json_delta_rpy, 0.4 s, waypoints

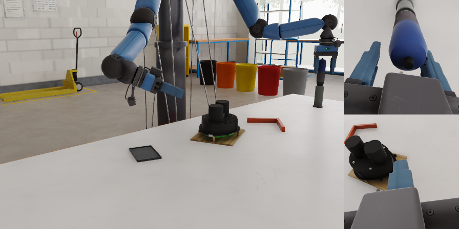R 494 -466 189, 52 76 -40, 82 -57 -1, 0. L 529 416 185, 1 0 -100, 70 71 0, 64. Base. Camera 1284 -1140 389, -75 61 -25, 63 77 -1

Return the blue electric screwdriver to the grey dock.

{"right": {"position": {"x": -0.1, "y": -0.2, "z": 0.0}, "rotation": {"roll": 0.0, "pitch": 0.2, "yaw": 0.2}}, "left": {"position": {"x": 26.7, "y": -26.5, "z": 25.8}}, "base": {"forward": 0.0, "left": -0.1, "turn_left": 0.0}}
